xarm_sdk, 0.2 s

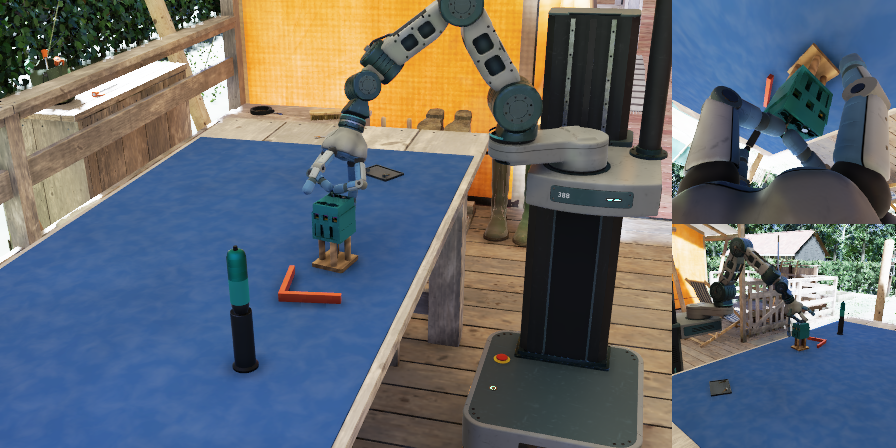R 411 -503 154, 51 -14 -85, 26 97 0, 3, tips 0 -11 128, 97 0 156, 0 11 128, -97 0 156. Base. Camera 1994 89 823, -86 -32 -40, -33 94 -3
arm.set_servo_cartesian([411.0, -503.3, 154.1, -179.8, 31.7, 165.0])
arm.set_gripper_position(15)
arm.move_thumb(0.0, -10.9, 128.0)
arm.move_index(97.0, 0.0, 155.9)
arm.move_middle(0.0, 11.1, 128.0)
arm.move_ring(-97.3, 0.0, 155.7)
base.move(0.0, 0.0, 0.0)

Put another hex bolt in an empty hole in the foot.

arm.set_servo_cartesian([410.0, -505.0, 154.1, -179.9, 32.8, 164.9])
arm.set_gripper_position(0)
arm.move_thumb(0.0, -7.4, 124.9)
arm.move_index(97.7, 0.0, 156.1)
arm.move_middle(0.0, 4.2, 121.4)
arm.move_ring(-97.9, 0.0, 155.5)
